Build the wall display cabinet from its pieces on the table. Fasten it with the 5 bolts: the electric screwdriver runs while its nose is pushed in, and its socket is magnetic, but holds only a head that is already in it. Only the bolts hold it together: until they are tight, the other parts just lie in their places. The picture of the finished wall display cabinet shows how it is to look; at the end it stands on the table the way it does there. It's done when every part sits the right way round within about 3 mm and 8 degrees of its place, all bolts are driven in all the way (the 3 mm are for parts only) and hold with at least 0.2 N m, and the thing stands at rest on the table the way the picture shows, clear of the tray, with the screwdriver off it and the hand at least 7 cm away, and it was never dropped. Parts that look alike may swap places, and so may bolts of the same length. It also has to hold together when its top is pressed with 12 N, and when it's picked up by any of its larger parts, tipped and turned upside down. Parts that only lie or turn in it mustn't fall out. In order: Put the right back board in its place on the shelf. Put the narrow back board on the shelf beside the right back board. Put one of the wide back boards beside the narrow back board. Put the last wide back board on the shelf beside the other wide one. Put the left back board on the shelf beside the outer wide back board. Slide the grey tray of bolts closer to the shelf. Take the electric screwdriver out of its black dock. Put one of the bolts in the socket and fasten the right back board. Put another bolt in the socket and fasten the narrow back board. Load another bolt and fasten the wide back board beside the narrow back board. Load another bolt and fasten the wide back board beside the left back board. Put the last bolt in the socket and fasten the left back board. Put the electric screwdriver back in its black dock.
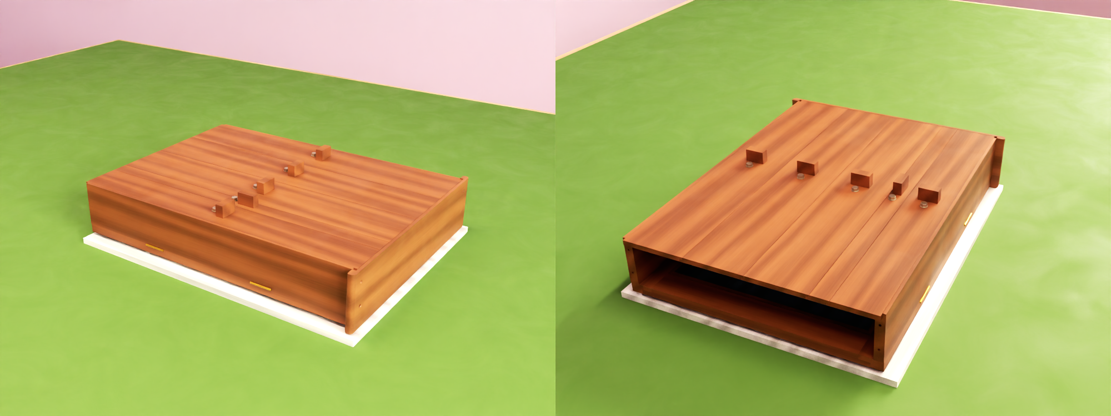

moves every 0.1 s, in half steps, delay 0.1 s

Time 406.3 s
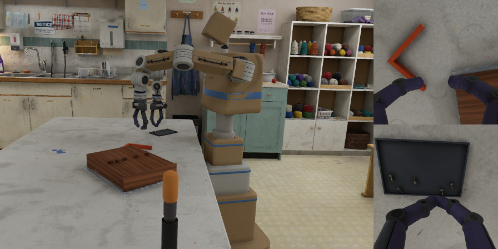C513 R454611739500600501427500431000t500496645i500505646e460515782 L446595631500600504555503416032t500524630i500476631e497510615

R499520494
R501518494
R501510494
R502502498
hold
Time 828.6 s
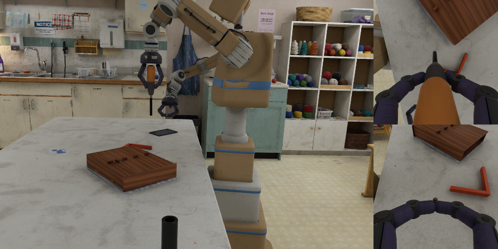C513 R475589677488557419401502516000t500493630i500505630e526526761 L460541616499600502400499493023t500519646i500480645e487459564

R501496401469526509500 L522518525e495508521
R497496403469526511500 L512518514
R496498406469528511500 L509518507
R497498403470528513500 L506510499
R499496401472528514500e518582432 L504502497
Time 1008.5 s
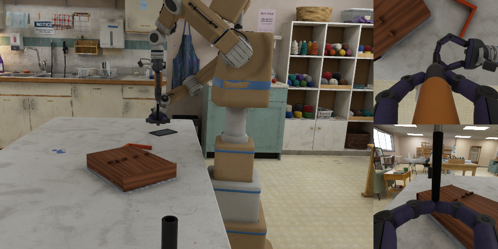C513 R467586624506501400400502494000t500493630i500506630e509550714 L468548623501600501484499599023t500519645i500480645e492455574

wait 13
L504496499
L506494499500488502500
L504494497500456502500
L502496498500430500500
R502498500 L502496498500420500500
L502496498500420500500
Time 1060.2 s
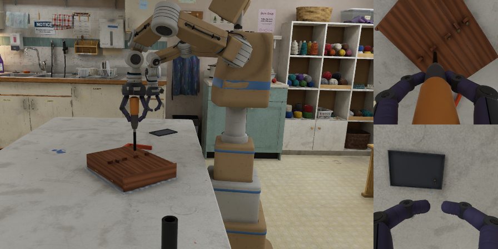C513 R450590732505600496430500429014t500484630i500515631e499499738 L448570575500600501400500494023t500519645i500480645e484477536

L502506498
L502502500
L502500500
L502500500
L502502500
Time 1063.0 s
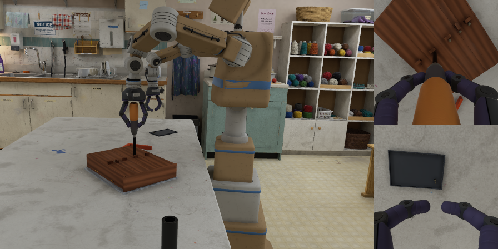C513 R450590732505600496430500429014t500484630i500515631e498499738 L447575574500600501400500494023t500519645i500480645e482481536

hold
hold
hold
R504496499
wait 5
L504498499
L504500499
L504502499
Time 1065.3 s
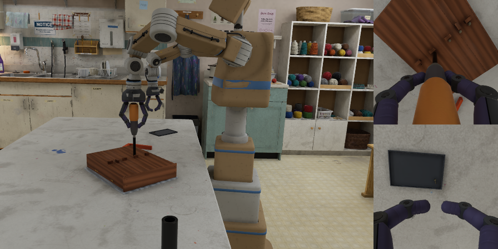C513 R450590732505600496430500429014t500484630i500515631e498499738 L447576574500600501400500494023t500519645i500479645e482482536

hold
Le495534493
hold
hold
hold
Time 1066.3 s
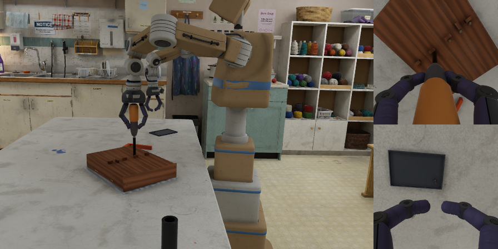C513 R450590732505600496430500429014t500484630i500515631e498499738 L447577574500600501400500494023t500519645i500479645e481486534

L504512497
L504514497
hold
L504514497t500472486i500539479
hold
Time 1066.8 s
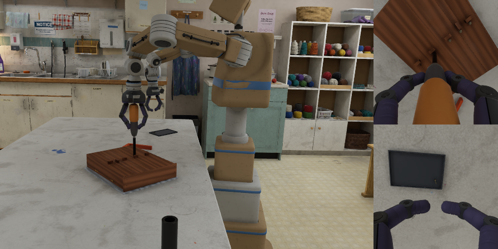C513 R450590732505600496430500429014t500484630i500515631e498499738 L447577575499600501400500494023t500519645i500479645e481487534

L504514497
hold
hold
L504514497
hold
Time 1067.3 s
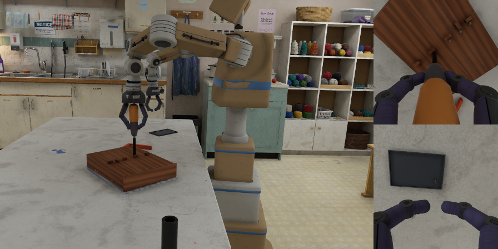C513 R450590732505600496430500429014t500484630i500515631e498499738 L447577575500600501400500494023t500518645i500479645e481487535

L506514497
hold
L504516497
hold
L504514497
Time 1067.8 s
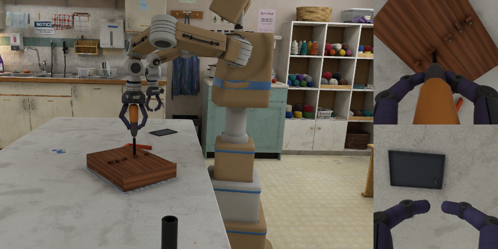C513 R450590732505600496430500429014t500484630i500515631e498499738 L447578575499600501400499494023t500518645i500479645e481487534

hold
hold
hold
L506516499
Li500540479
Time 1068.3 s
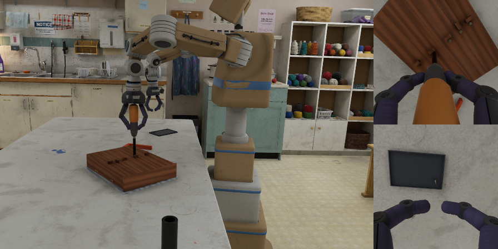C513 R450590732505600496430500429014t500484630i500515631e498499738 L447578574499600501400500494023t500518645i500479645e481487535

L506514497
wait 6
Le494590487
hold
hold
hold
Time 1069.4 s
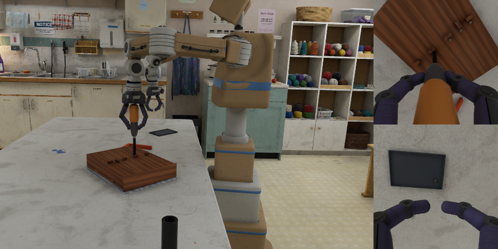C513 R450590732505600496430500429014t500484630i500515631e498500738 L447578575499600501400499494023t500519645i500479645e481497533

hold
hold
hold
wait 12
R504504497
R504534497 L503506495
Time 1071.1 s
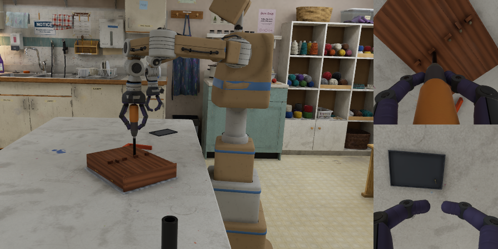C513 R450590732505600496430500429014t500484630i500515631e498499738 L447578575499600501400499494023t500518645i500479645e481497532

R506564497 L503494495e499490504
R508576497 L504480497e499474506
R506572499 L506466499e501462506
R504568501 L505442503i500540478e505446509
R502560502 L504424501e510432511
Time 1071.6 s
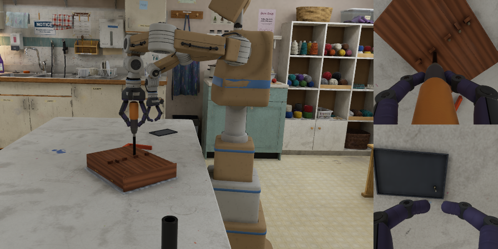C513 R451607732505600496430501429014t500484630i500515631e497509734 L447573574500600501400500494023t500519645i500479645e481492532

R502538502 L504416501e512428514
R502520500 L502422500e512432514
L502454498
hold
R506498501
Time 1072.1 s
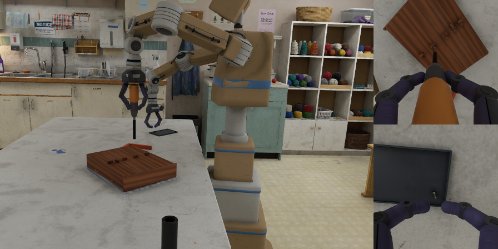C513 R450615732505600495430500429014t500484630i500515631e496517729 L447557574500600501400500494023t500519645i500479645e485477533

hold
L504496501
hold
hold
L504496499
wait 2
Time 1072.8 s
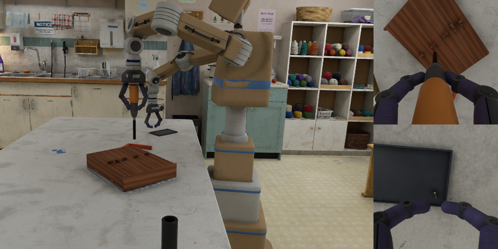C513 R450615732505600496430500429014t500484630i500515631e496517729 L447558574500600501400500494023t500519645i500479645e484477534

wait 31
Li500541477
hold
hold
hold
hold
hold
hold
hold
hold
hold
hold
hold
hold
hold
hold
hold
hold
hold
hold
Lt500473486
hold
hold
hold
hold
hold
hold
hold
hold
hold
hold
hold
hold
hold
hold
hold
hold
hold
hold
hold
hold
hold
hold
hold
hold
hold
hold
hold
hold
hold
R504498499
R504510499500498500500 Lt500473487
R504522499500496500500
R504526499
R506524499500496502500
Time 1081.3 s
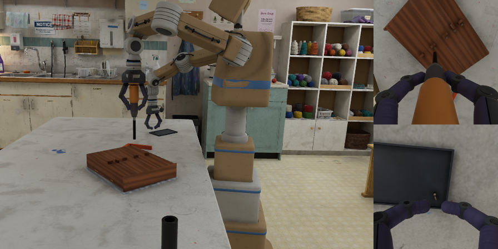C513 R450618732505600496431500428014t500484630i500515631e496520726 L447558574500600501400500494023t500519645i500479645e484477534

R506514499
hold
hold
hold
hold
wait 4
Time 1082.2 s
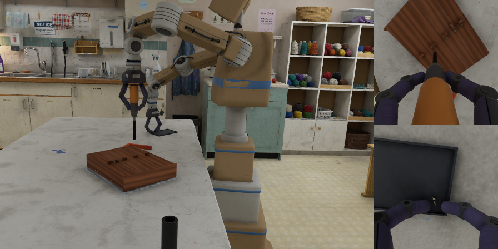C513 R450622732504600496432500427014t500484630i500515631e496524724 L447558574500600501400500494023t500519645i500479645e484477534

R506500501
R506502501
R506504499
R506494499
hold
hold
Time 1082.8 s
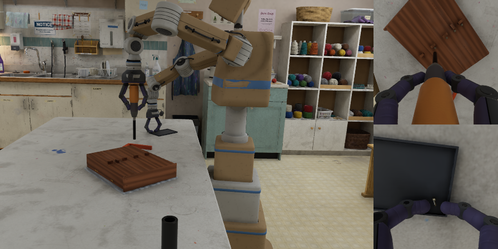C513 R450623732505600496432500427013t500484630i500514630e496525723 L447558574500600501400500494023t500519645i500479645e484477534

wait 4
R506496499
hold
hold
R506498499t500506500i500495500
R508504499
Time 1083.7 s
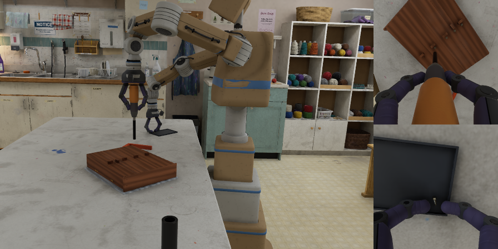C513 R450622732505600496432500427014t500485630i500515630e496525723 L447558574500600501400500494023t500519645i500479645e484477534

R510506498t500506500
Rt500504500i500496501
R508502501t500503500i500497502
R508502501t500504500i500497502
Ri500497502
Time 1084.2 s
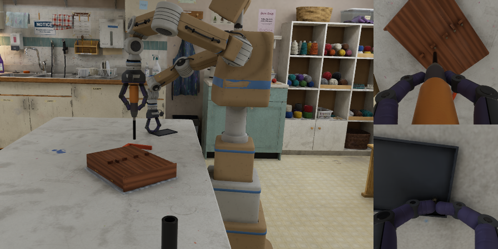C513 R450623732504600496432500427000t500492630i500507629e496526722 L447558574500600501400500494023t500519645i500479645e484477534

Rt500502498i500497499
Rt500502497
Rt500503497i500496498
hold
Ri500497500
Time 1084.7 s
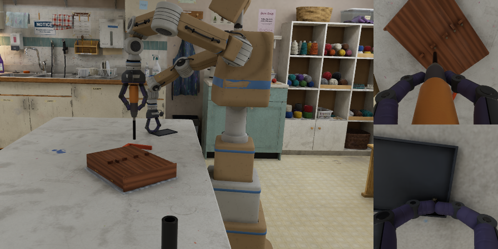C513 R450623732504600496432500427000t500493630i500506628e496526722 L447558574500600501400500494023t500519645i500479645e484477534

hold
hold
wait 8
R510498500
R510496500
R508492501t500504498
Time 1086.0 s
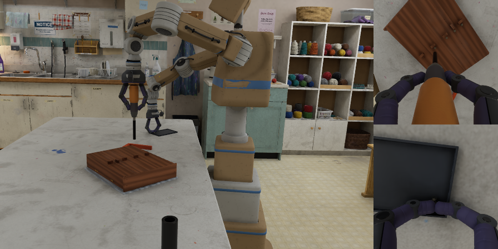C513 R450623732504600496432500427000t500493630i500506628e496526722 L447558574500600501400500494023t500519645i500479645e484477534

R506486501i500496499 Li500541476
R506476499t500505497i500495498
R506470499i500494497
R506468499500500498500t500506496i500493497
R506470497t500503498i500497499
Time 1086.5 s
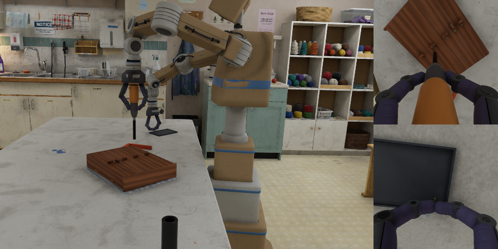C513 R450620732504600496432500427000t500493630i500505629e496522726 L447558574500600501400500494023t500519645i500479645e484477534

R506478497
Rt500504498
Rt500504497i500496498
Rt500505497i500495498
Rt500505496i500494497
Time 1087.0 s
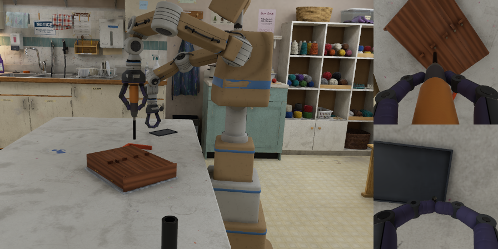C513 R450616732505600496432500427000t500493631i500505629e496519727 L447558574500600501400500494023t500519645i500479645e484477534

Rt500506496
hold
hold
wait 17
Rt500505496
R508496501t500501498i500498499
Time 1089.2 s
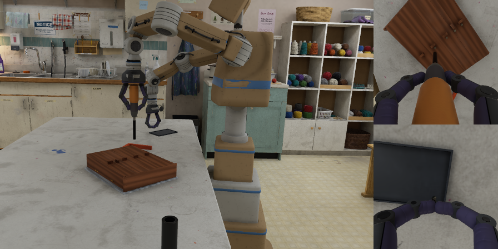C513 R450616732505600496432500427000t500493630i500505629e496519727 L447558574500600501400500494023t500519645i500479645e484477534

R510496500t500495499i500505501
Rt500492500i500509502
Ri500509502
hold
hold
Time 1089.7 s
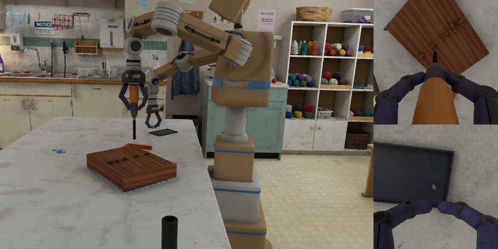C513 R450616732505600496432500427009t500486630i500512630e496518728 L447558574500600501400500494023t500519645i500479645e484477534

hold
hold
hold
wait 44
R506498499500498502500
R508498499500490502500
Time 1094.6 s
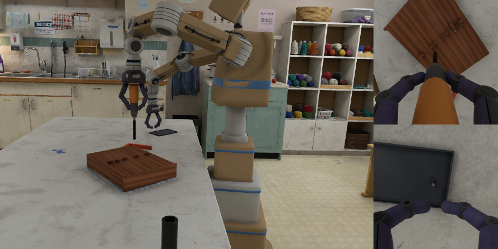C513 R450616732505600496432500427013t500485630i500515631e496518728 L447558574500600501400500494023t500519645i500479645e484477534

R508496499500478502500
R508496499498464502500
R506496497498452502500e500504498
R508496499499446504500
R508496499499446504500
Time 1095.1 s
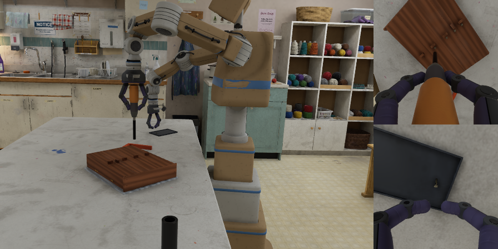C513 R451616731504600496452499412013t500485630i500515631e496517730 L447558574500600501400500494023t500519645i500479645e484477534

R506494501501448504500e499502494
R506496499501446504500
R506498497500446502500
R506500497500446502500e499504496
R506498497501448504500
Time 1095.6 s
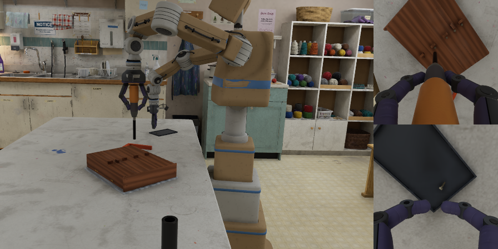C513 R451616730503600498500498400013t500485630i500515631e497516732 L447558574500600501400500494023t500519645i500479645e484477534

R508496499499448504500
R506496501500446502500e500500498
R506498499500446502500
R506496497500446502500e501504496
R506494499501446504500
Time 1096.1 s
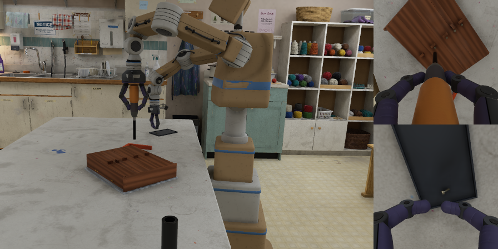C513 R452616729501600499543498410013t500485630i500515631e498515734 L448558574500600501400500494023t500519645i500479645e485477534

R508496499500448502500e502504500
R506498499502446502500
R506496499502446502500
R504494497502446502500e500500498
R506496499500448502500
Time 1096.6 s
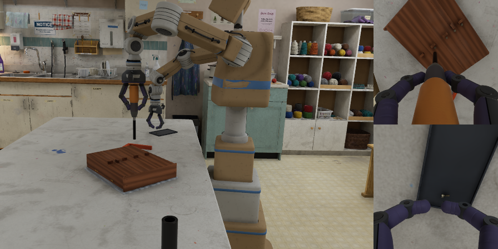C513 R453616727500600500584500446013t500485630i500515631e498514735 L447558574500600501400500494023t500519645i500479645e484477534

R506496499502448502500
R506494499502448502500e499498496
R506496497502446502500
R506498499502446502500e500504498
R504498497502446502500
